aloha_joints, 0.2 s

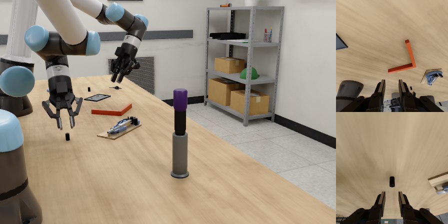R joints 60 26 101 96 107 -25, 233 17 822, 0 -57 -82, 100 0 0, 28. L joints -12 14 104 85 80 14, 490 334 896, -49 -29 -82, 50 -87 1, 28. Camera 148 -1066 1163, 37 89 -29, 92 -38 0
[-0.214, 0.251, 1.816, 1.477, 1.395, 0.252, 0.33, 1.055, 0.451, 1.762, 1.670, 1.861, -0.435, 0.33]

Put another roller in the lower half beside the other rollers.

[-0.214, 0.251, 1.816, 1.477, 1.395, 0.252, 0.33, 1.055, 0.465, 1.770, 1.692, 1.861, -0.435, 0.33]
